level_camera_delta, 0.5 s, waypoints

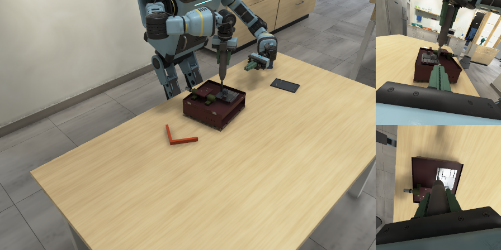R 168 735 1418, 0 100 -1, 97 -1 -26, 36. L 316 845 1554, -72 8 -69, -70 -1 72, 2. Base. Camera 1768, 0 62 78, 100 0 0

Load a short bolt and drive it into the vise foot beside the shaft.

R499504500501501500464 L500500500500500500498 B500500500
